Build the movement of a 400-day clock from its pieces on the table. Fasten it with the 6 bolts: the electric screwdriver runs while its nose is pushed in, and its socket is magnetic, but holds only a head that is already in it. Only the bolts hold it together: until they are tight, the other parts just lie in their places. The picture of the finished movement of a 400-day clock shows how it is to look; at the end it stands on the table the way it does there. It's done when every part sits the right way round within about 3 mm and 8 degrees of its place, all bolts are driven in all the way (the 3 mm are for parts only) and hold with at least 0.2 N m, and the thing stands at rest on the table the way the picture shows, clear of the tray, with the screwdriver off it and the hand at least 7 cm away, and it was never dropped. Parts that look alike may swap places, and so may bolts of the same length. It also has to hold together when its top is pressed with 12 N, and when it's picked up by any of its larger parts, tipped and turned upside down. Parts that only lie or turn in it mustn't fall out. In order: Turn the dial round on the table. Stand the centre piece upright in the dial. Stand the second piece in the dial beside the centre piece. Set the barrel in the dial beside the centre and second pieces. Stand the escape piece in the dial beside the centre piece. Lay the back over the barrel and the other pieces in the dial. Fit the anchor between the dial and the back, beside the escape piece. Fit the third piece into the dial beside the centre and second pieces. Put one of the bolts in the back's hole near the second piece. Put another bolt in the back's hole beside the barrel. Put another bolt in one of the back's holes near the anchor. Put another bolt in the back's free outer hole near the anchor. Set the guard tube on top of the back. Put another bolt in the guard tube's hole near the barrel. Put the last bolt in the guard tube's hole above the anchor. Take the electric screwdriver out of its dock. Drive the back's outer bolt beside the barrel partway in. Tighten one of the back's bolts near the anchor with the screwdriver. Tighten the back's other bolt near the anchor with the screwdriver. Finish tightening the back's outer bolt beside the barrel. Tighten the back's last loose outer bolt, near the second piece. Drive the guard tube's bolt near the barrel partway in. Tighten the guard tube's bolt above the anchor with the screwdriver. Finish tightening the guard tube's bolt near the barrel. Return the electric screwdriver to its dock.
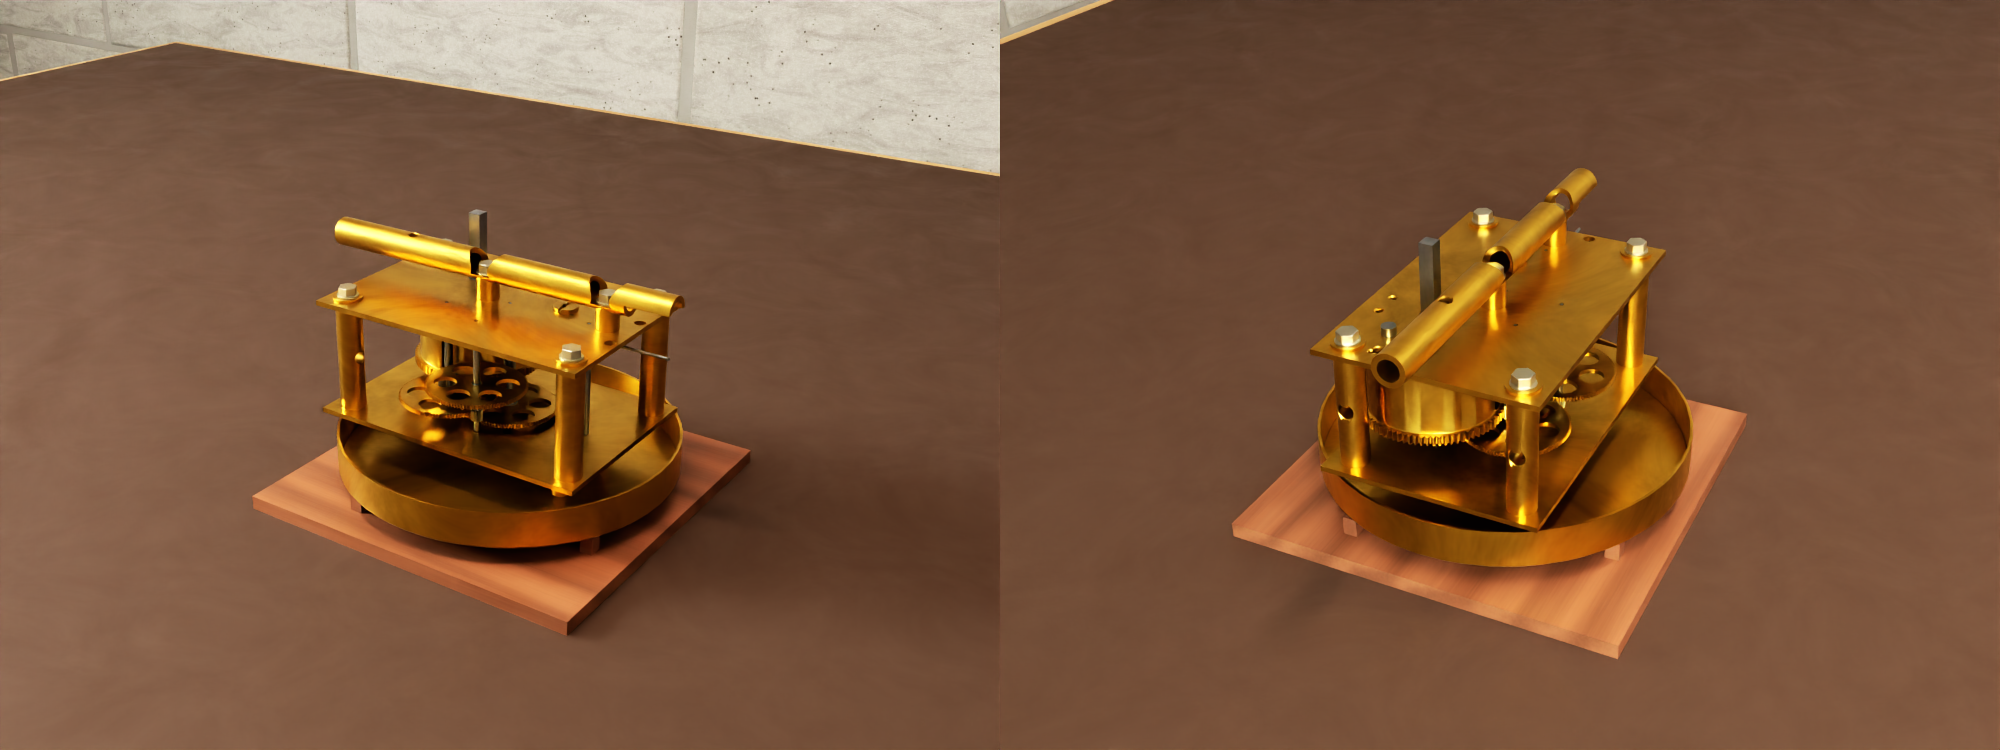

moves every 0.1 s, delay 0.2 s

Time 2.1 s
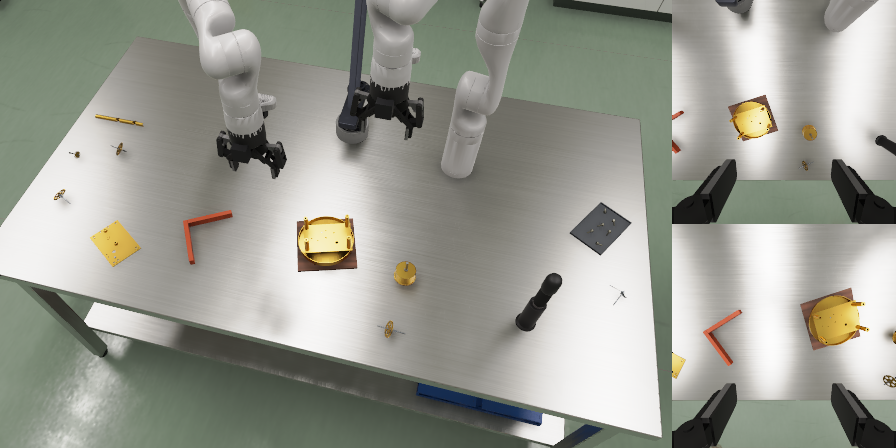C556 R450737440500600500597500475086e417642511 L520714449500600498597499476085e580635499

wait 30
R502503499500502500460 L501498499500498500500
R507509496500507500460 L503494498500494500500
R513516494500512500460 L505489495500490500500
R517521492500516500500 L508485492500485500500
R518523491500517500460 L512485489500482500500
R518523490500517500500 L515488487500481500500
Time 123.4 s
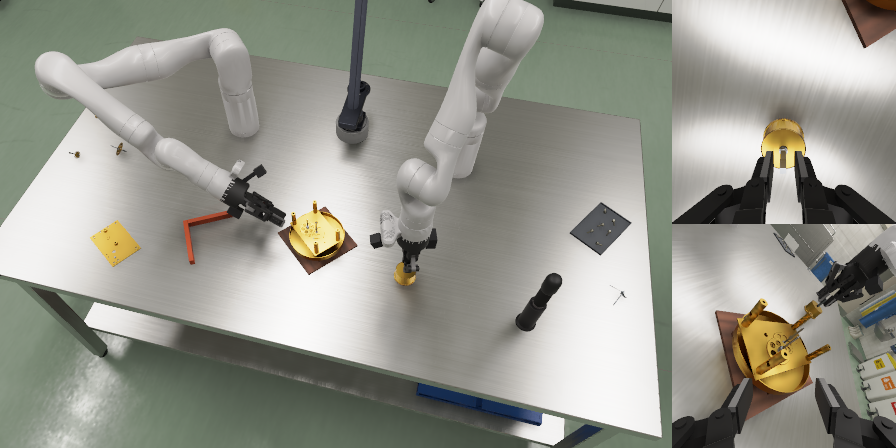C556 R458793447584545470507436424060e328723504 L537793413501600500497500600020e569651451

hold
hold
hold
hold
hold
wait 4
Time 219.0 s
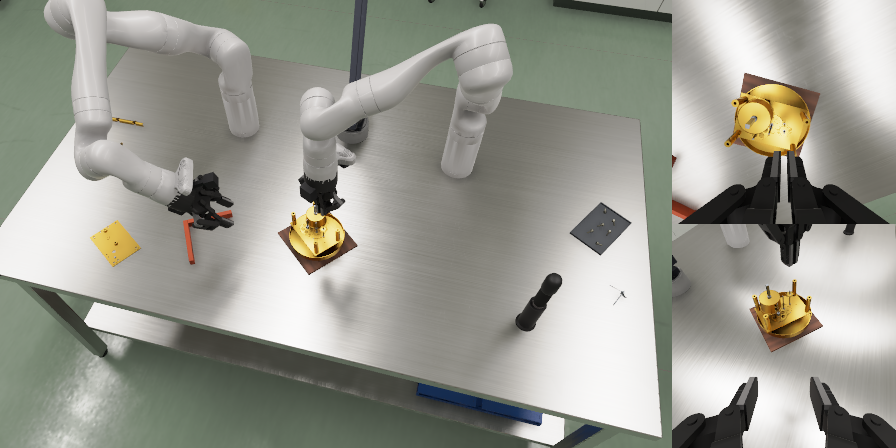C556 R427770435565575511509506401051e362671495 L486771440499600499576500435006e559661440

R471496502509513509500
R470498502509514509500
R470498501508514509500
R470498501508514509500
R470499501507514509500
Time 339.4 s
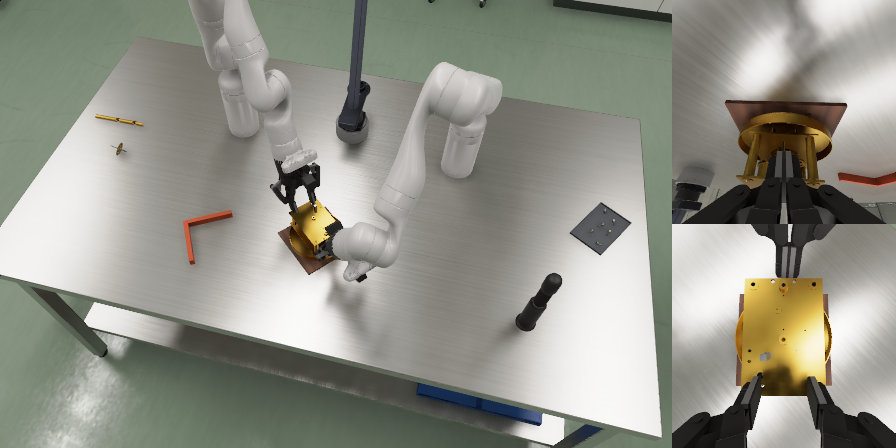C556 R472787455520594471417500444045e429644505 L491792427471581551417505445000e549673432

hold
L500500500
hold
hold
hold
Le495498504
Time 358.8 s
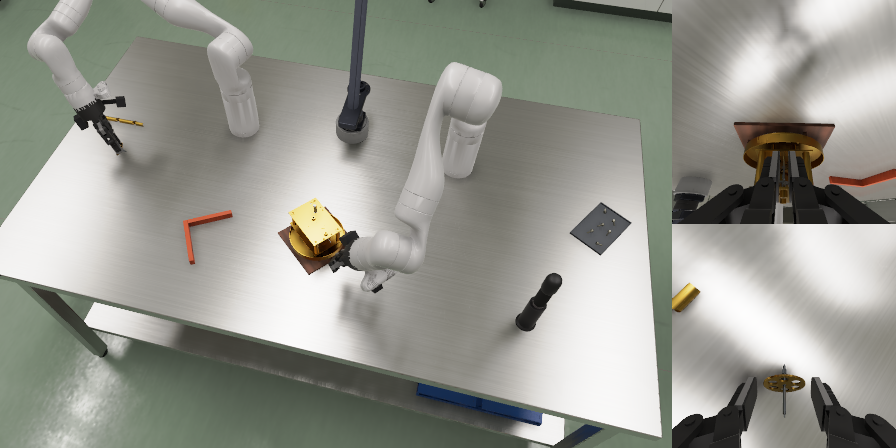C556 R331805522530593479541468415053e342707606 L498792419467582547419501441008e553672431

R500500500500500500460
R500500501500500501460
R500500500501500501490
R500500500501500500490
R500500500500500500490
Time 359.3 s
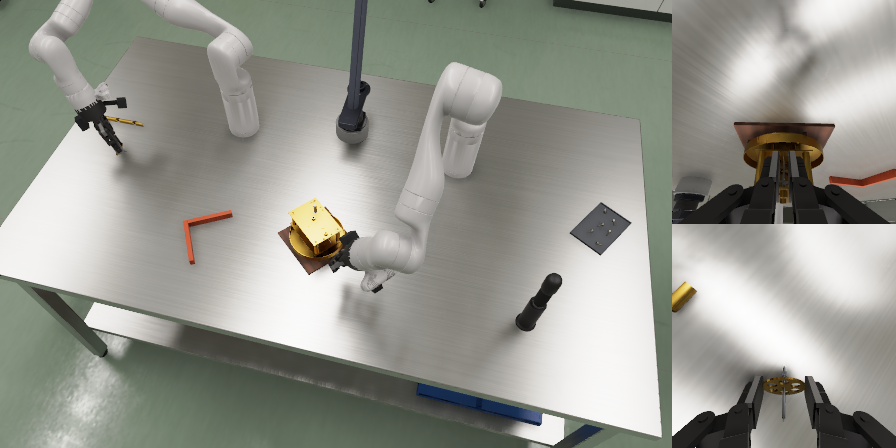C556 R331805521529593479542468415041e342707606 L498792419467582547419501441008e553672431

hold
hold
hold
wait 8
Re503469484
hold
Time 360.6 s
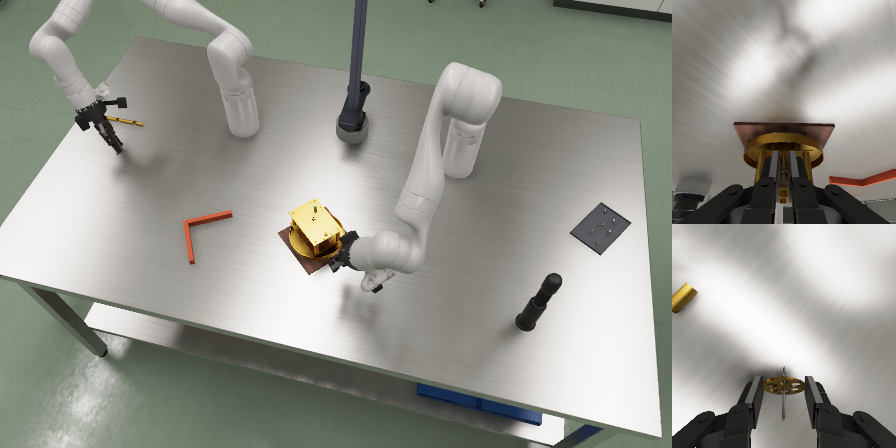C556 R331805522529593480542468415041e342707606 L498792419467582547419501441008e553672431

hold
R500500501
hold
hold
hold
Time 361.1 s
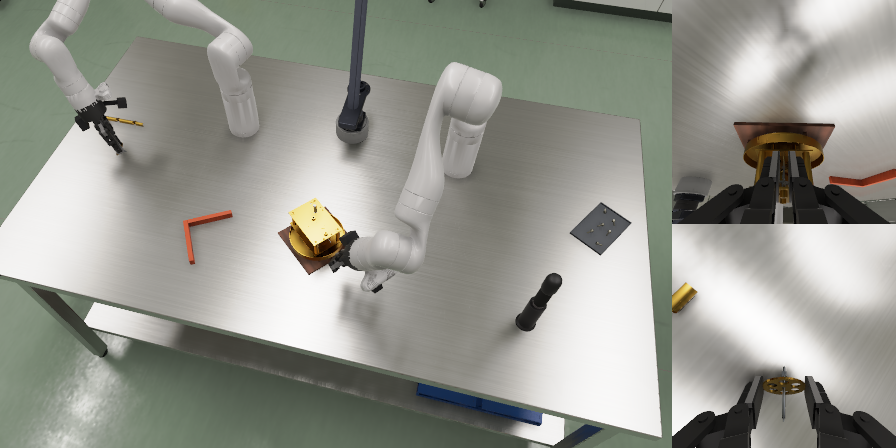C556 R331805522529593479542468415041e342699602 L498792419467582547419501441008e553672431

L500500500500500500516
R500496500 L500497500498502501500
R501490500 L500493501495506502500
R503486498501502499500 L499489502492509504500
R507486495503504498500 L499486503490512505500
R513488489505508496500 L499485503489513505500
R520493485507511494500 L498484503489513505500
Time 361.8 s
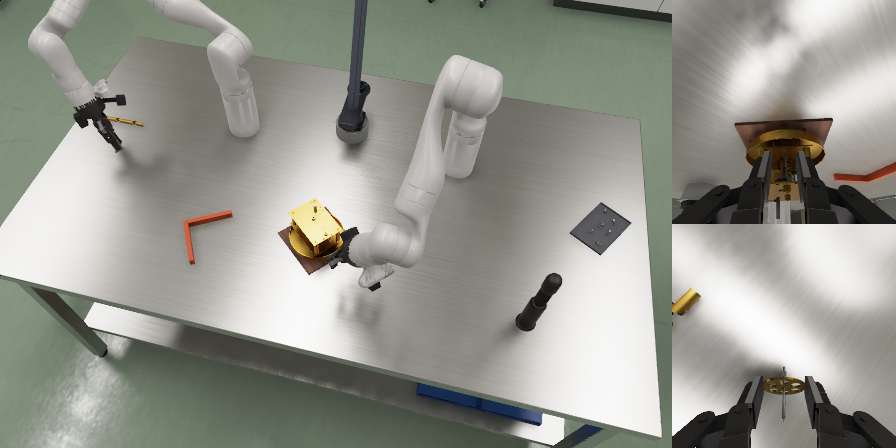C556 R331802521529593480541468414041e344696602 L498789419467584544415495448024e554669433

R524498483509513493500 L499485505489513504500
R525499481510514494500 L498485505489513504500
R525498481510514494500 L497485506489514504500
R526498481510515494500 L497486507489514503500
R525499481510515495500 L497487508489514503500
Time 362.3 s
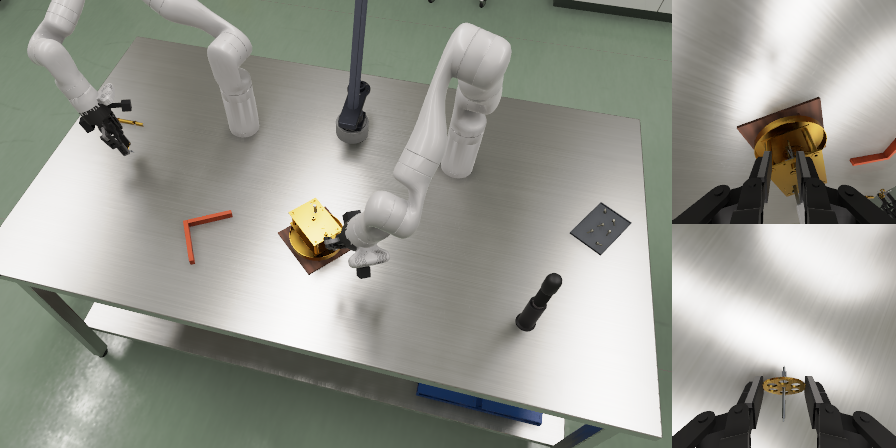C556 R341799514535593486520478404041e342688590 L497781421470589535406479472024e557660443

R526499481511514495500 L497487509489514503500
R526499481511514495500 L498488509489514502500
R526498481511514495500 L496488510489515502500
R524498482511513496500 L495490513489515501500
R522498483510512496500 L497491513489515501500
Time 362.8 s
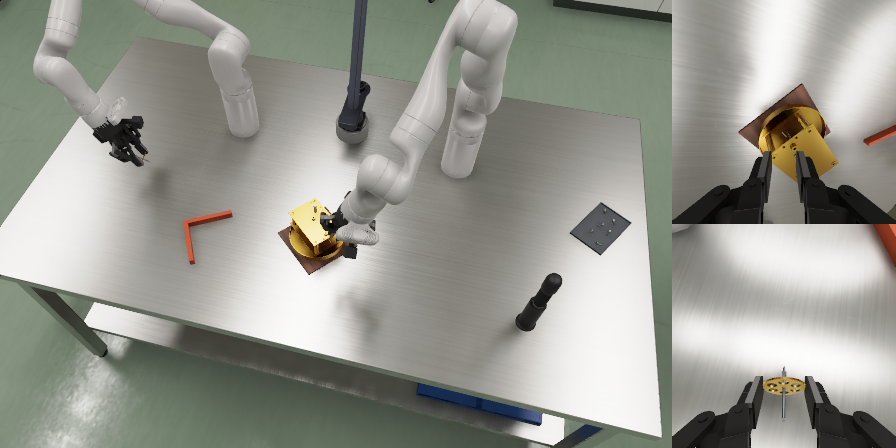C556 R355799504541591494492497400041e339681572 L495774425472593524404471502024e559652453

R523499483510513496500 L496493513490515501500
R525499482511514496500 L496495513490515500500
R526498481512514497500 L495497514490514500500
R526498481513513497500 L494498514490514500500
R526498481513513497500 L495502515490515499500
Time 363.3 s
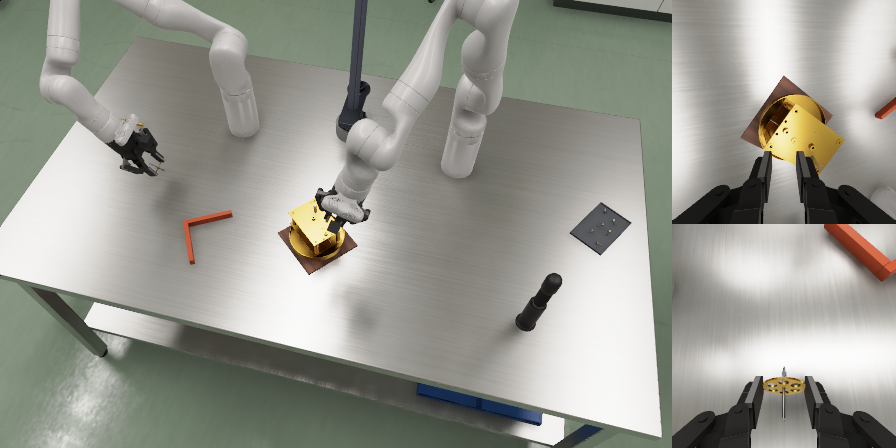C556 R367798495547588502469518407041e339677555 L493770432476596513410473533024e560646464

R525499481513513498500 L495503516490516499500
R525499481513514498500 L495506515490516498500
R525499480513513498500e504501467 L495508513489516498500
R525498481513513499500 L496510512489516497500
R525498482513512499500 L497512509490516497500
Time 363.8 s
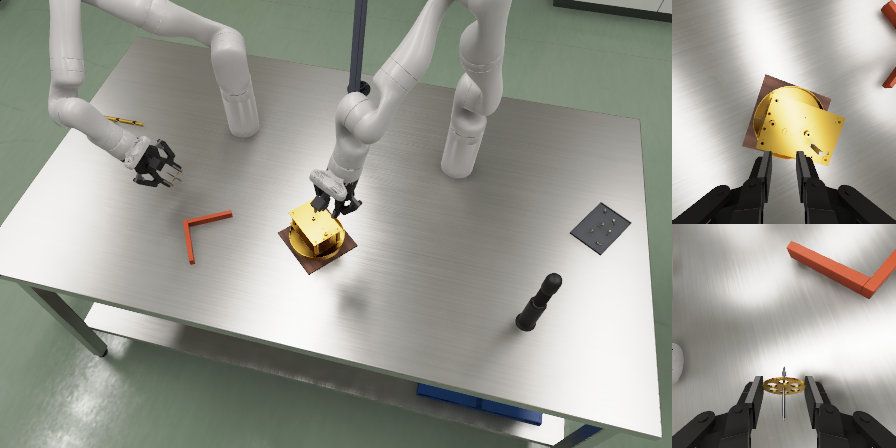C556 R381798485552585511449541424041e341675535 L490771439479598502423483561024e559644471

R524498482513512499500 L498514508492514497500
R524499482513512499500 L499516505493511498500
R525499482513512500500 L500517503496507499500
R525499481513512500500 L500518501498503499500
R526499481514512500500 L500515500
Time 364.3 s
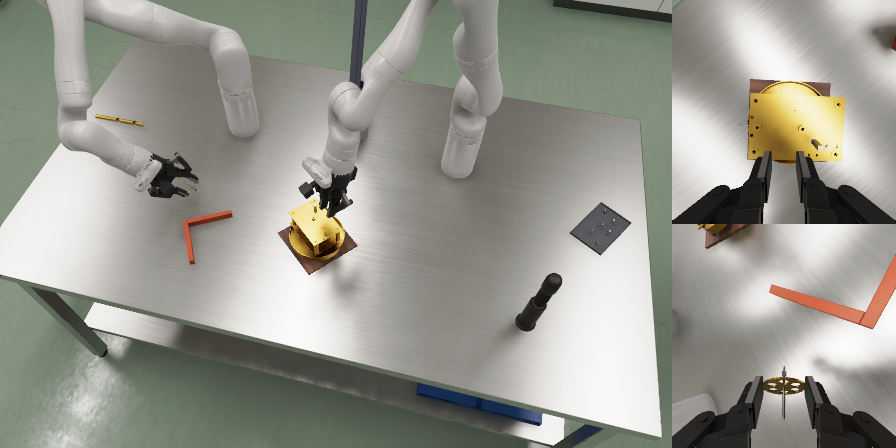C556 R394797476557580518435557450041e345676517 L488778444483598491441497581024e553644475

R525499481514512500500 L500510501
R525498482514511500500 L500505500
R525498481514511501500
R526498481515511501500
R526498481516511502500
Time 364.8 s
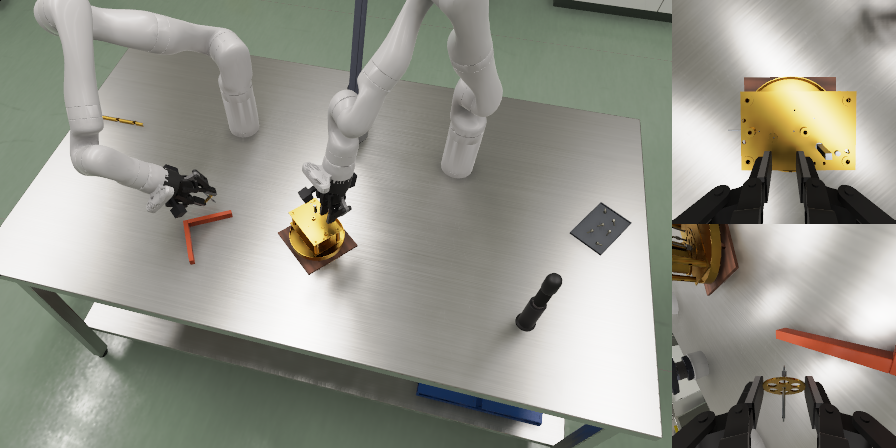C556 R407796467561575525427565481041e352678500 L488784444484598490443499582024e548646473

R525499481516511502500 L500500500
R526499480515511502500
R526499481515511502500e516513473
R526498481516510503500
R526498481516510503500
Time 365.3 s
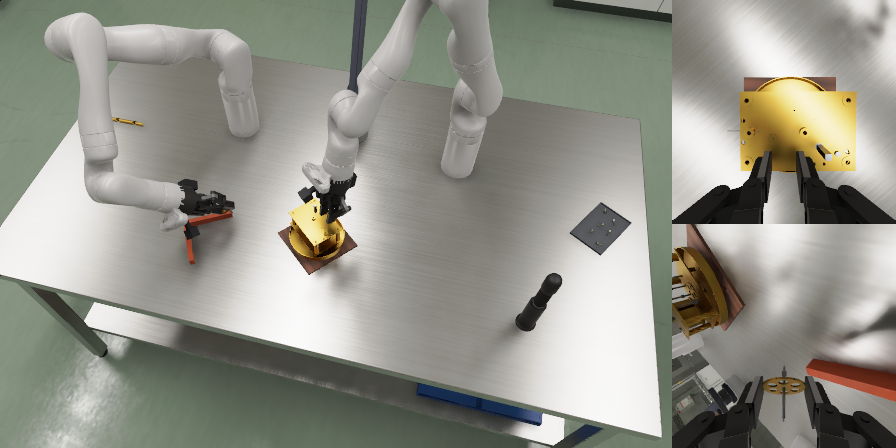C556 R421795457564569533424563515041e361683484 L488784444484598490443499582024e548646473

R526499481516510503500
R526499481516510503500
R526499481516509503500
R525499482515508504500
R523499483514507504500
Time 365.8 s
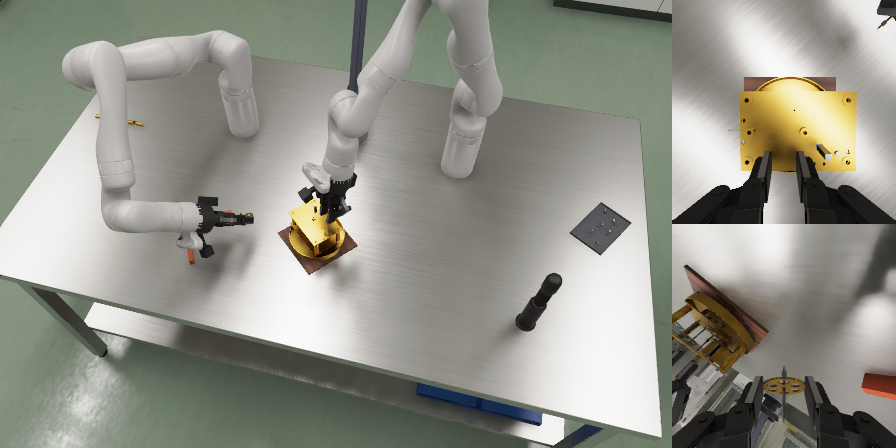C556 R434794448567562540426550546041e372690470 L488784444484598490443499582024e548646473

R522499483514507504500
R523499482515508504500
R526499481516508504500
R526499481516508505500
R526500483516507505500
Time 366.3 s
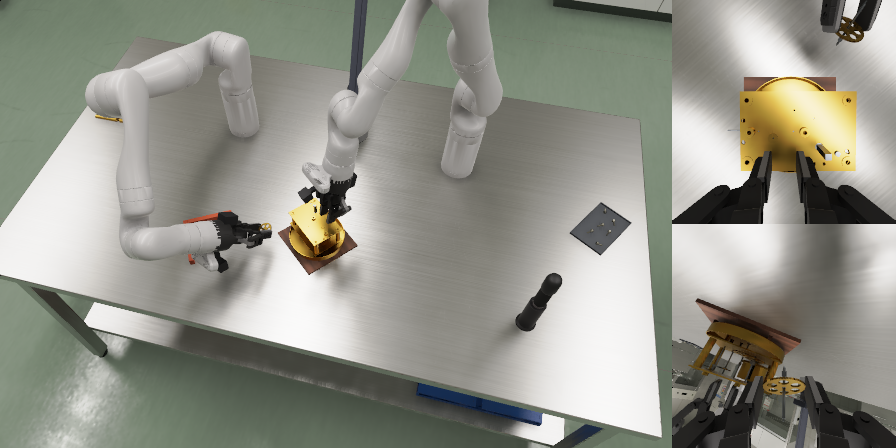C556 R447793438569556547431529567041e383698459 L488784444484598490443499582024e548646473

R525500485514506504500
R524503493511504503500
R522506502506503502500
R519508508
R516507511501501500500
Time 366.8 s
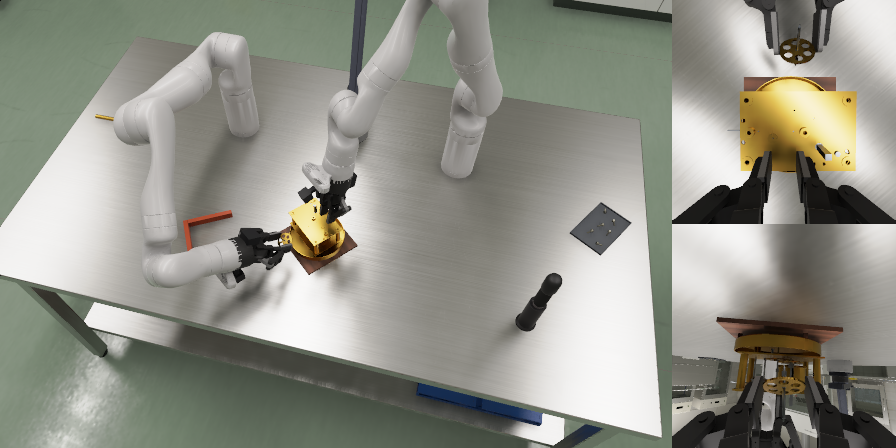C556 R460793431570548553438504578041e396709450 L488784444484598490443499582024e548646473

R514504510
R512502508
R508501506
R504500504
R502500502
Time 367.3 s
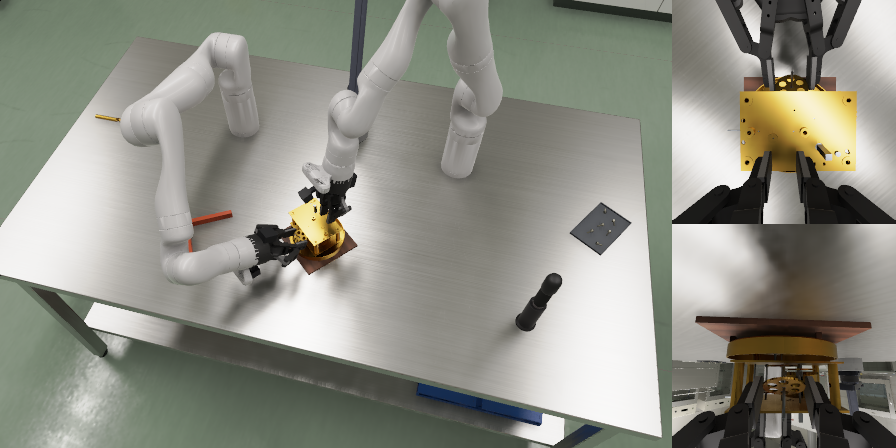C556 R469796436570547553439501579041e399708450 L488784444484598490443499582024e548646473

hold
R500500500
hold
hold
hold
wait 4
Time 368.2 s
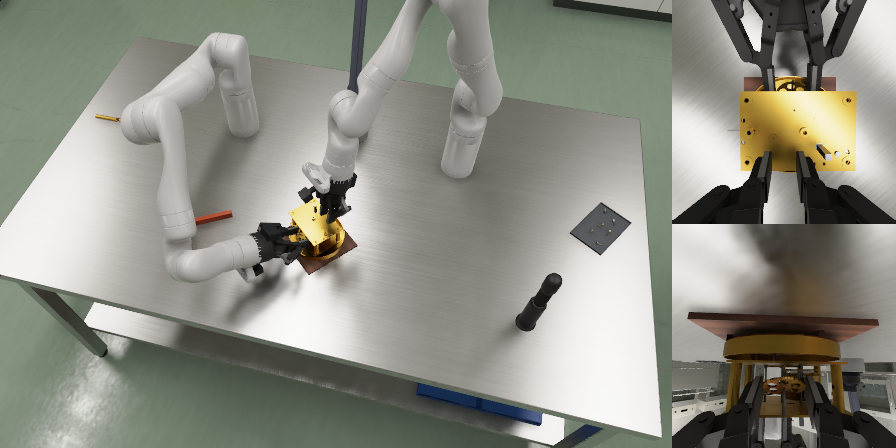C556 R470796437570547553439501579041e399707450 L488784444484598490443499582024e548646473

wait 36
L500501500
L500502500
L500504500
L500504500
L500503500
L500502500
hold
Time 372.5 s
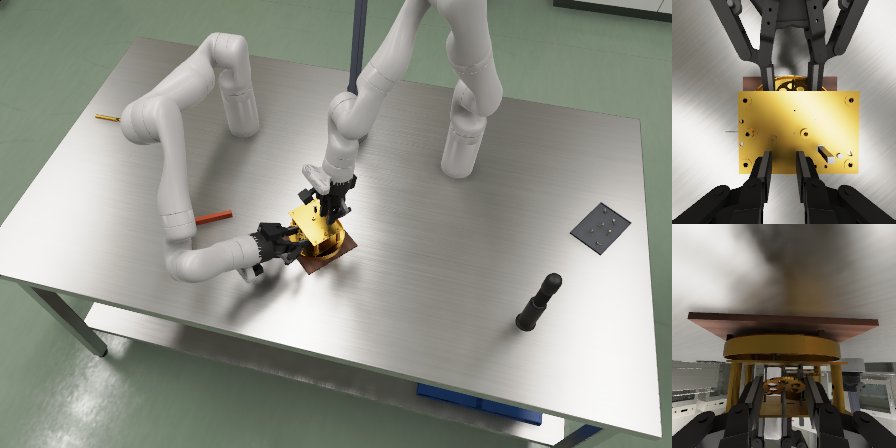C556 R470796437570547553439501579041e399707450 L488786444484598490443499582024e547647473

L501502500
hold
L501502500
hold
hold
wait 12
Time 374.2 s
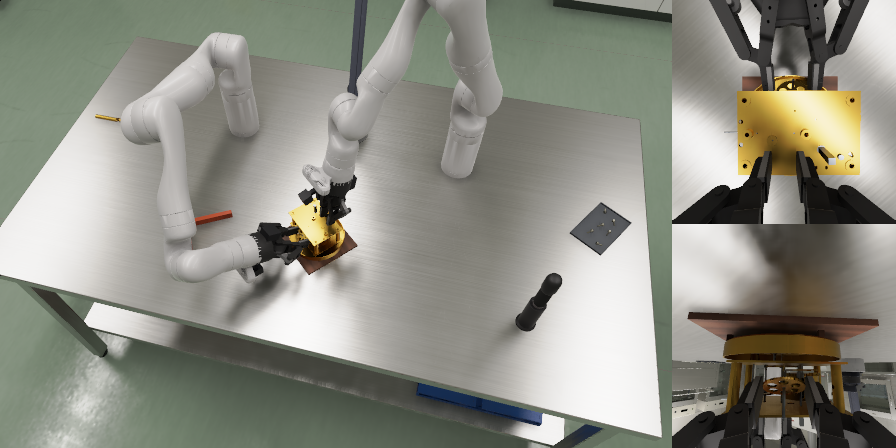C556 R470796437570547553439501579041e399707450 L488786444483598490443499582024e547647472

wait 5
R502500501
R503500502
R504500503
R504500502
R503500502500500499500
R502500502
hold
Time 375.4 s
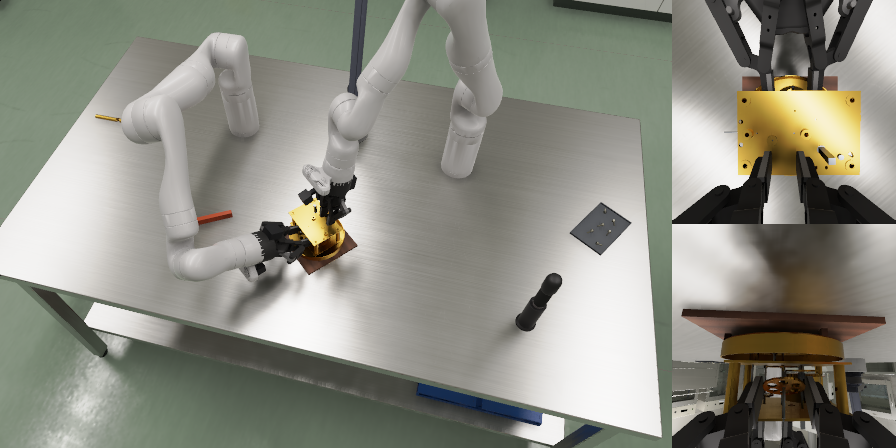C556 R472796438570547553439502579041e399706450 L488786444483598490443499582024e547647472

hold
hold
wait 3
Re505499499
hold
R501500500
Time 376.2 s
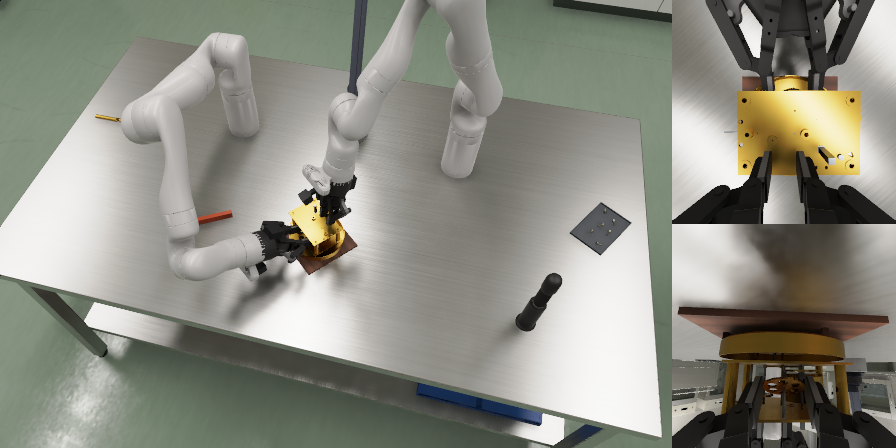C556 R472796438571547553439502580041e399706450 L488786444483598490443499582024e547647472

hold
hold
hold
R499500500500500499500
hold
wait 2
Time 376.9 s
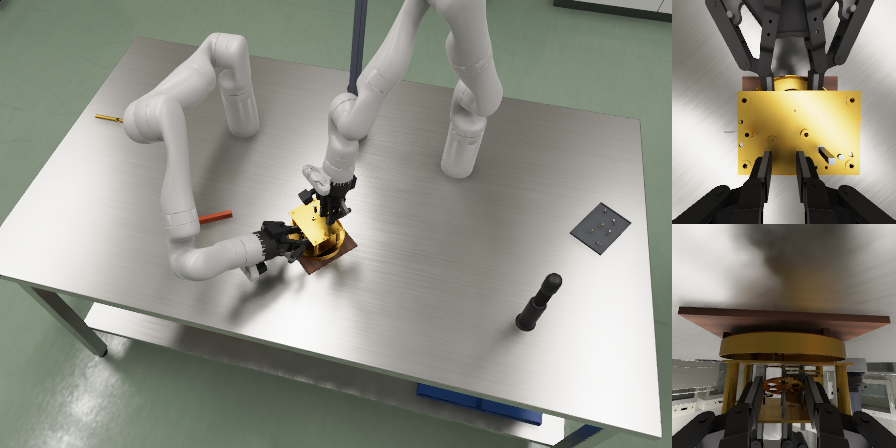C556 R472796438571547553439502579041e400706450 L488786444483598490443499582024e547647472

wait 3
R500500500500500499500
hold
R500500500
hold
hold
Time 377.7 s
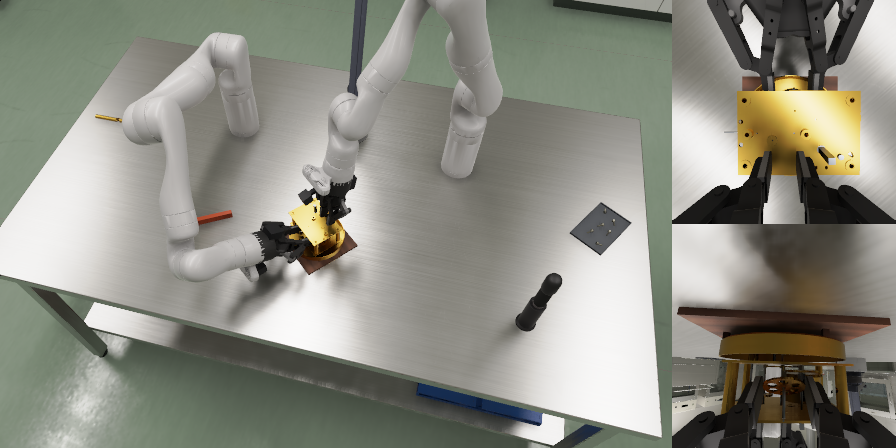C556 R472796438572546553439503579041e400707450 L488786444483598490443499582024e547647472

hold
hold
R500501500
R500503500
hold
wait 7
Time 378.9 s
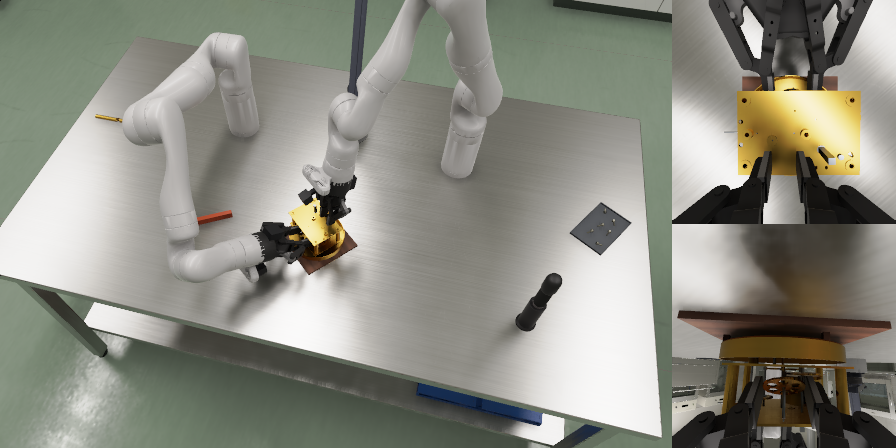C556 R472797438572546553439503579041e400707450 L488786444483598490443499582024e547647472

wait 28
R501500501
hold
R502500501
hold
R503500502
R503500502
R503500502
R503500502
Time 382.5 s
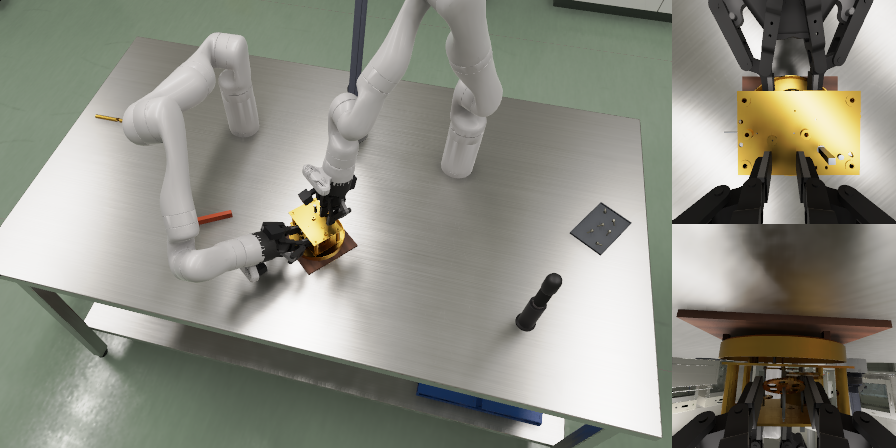C556 R472797438572546553439503580041e400707450 L488786444483598490443499582024e547647472

R503500502
R504500502
R504500503
R504500503
R504501503
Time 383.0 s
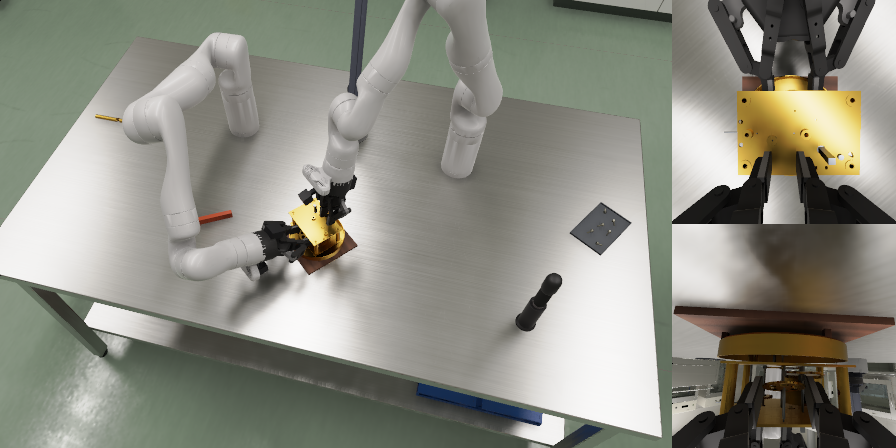C556 R473796439571546553440503580041e400706450 L488786444483598490443499582024e547647472

hold
R504500502
hold
R503500502
hold
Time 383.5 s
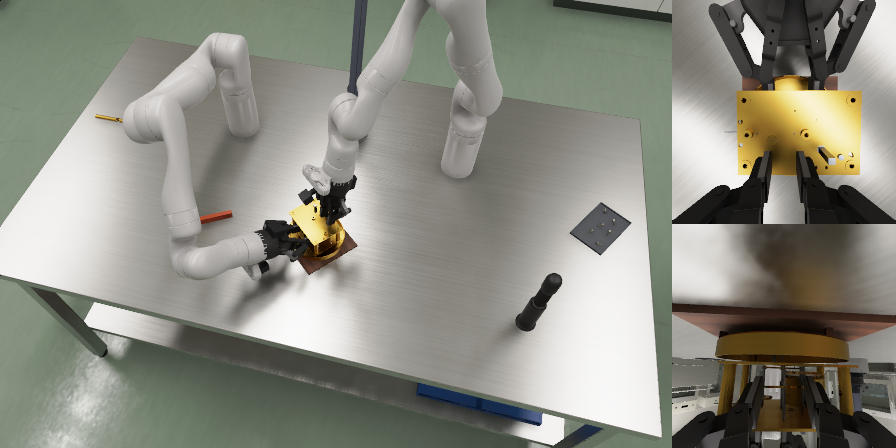C556 R473797439572546553440503580041e400706450 L488786444483598490443499582024e547647472

hold
hold
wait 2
Re510497499
hold
hold
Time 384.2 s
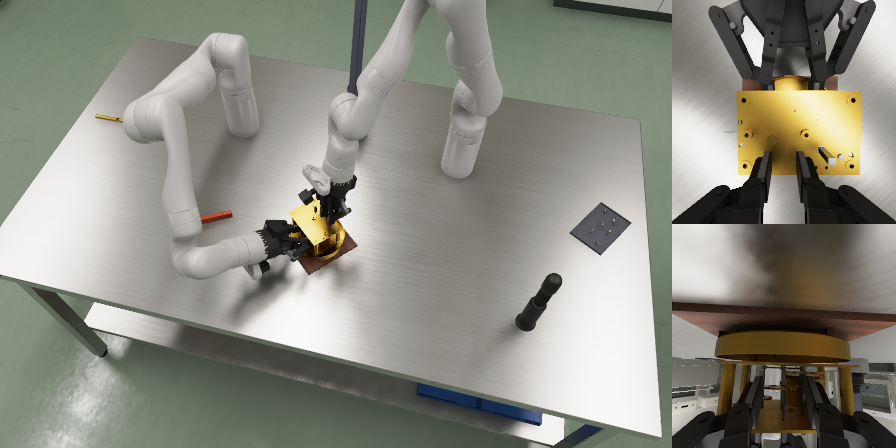C556 R474797439572546553440503580041e400706450 L488786444483598490443499582024e547647472

hold
L500502500
hold
hold
hold
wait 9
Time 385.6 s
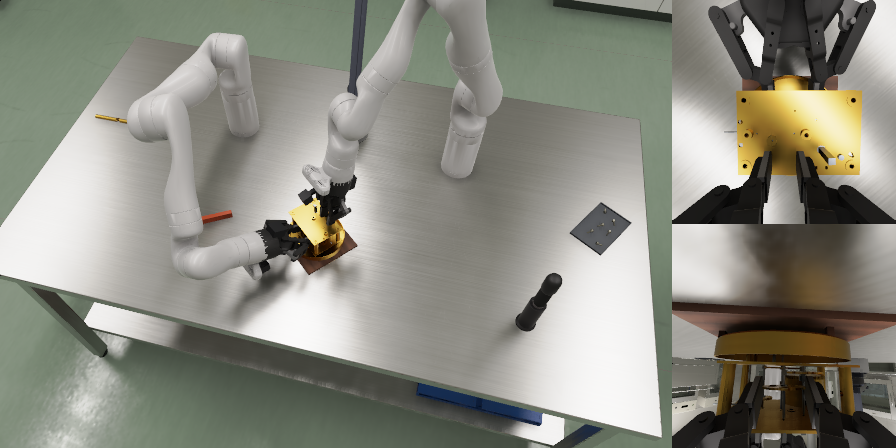C556 R474797439572546553440503580041e403705450 L488786444484598490443499582024e547647472

hold
R502500501
R503500502
hold
hold
R503500501501500500500
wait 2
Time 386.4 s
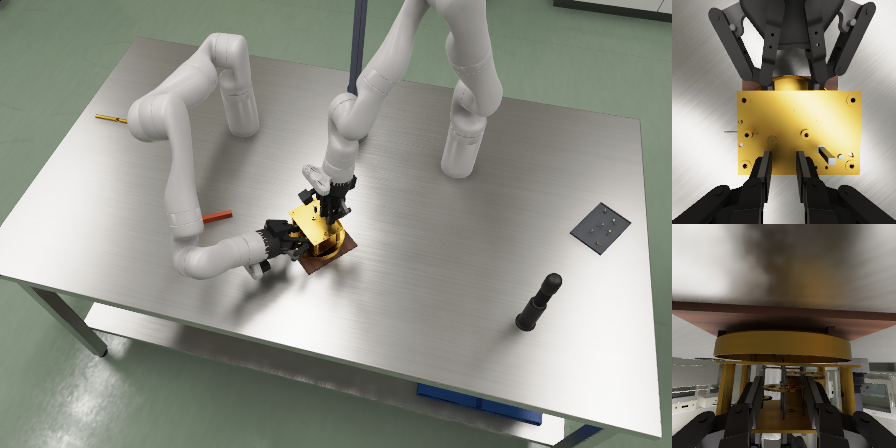C556 R474797440571546553440503580041e403705450 L488786444484598490443499582024e547647472

hold
hold
hold
hold
hold
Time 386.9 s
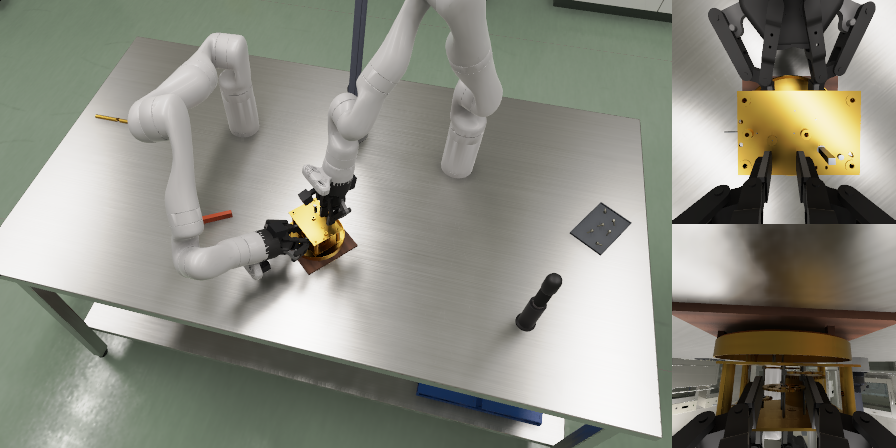C556 R474797440571546553440502580041e403705450 L488786444484598490443499582024e547647472

hold
hold
hold
hold
hold
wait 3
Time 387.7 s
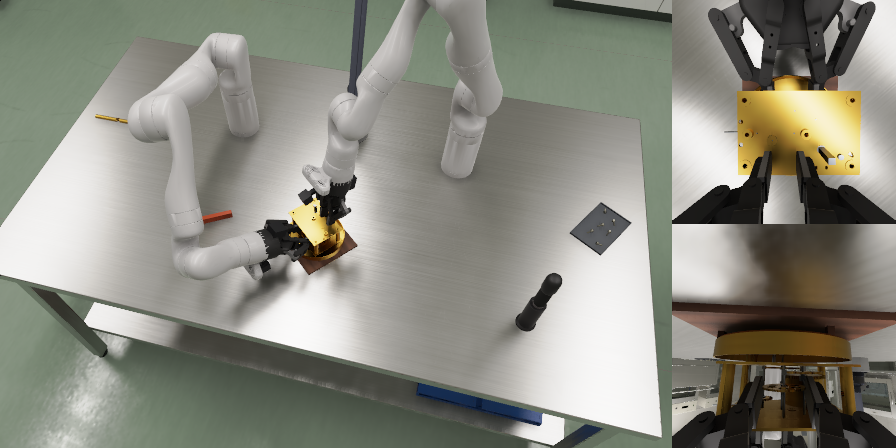C556 R474797440571546553440502580041e403705450 L488786444484598490443499582024e547647472

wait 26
R502500502500500500515
R502500502500500500504
hold
hold
hold
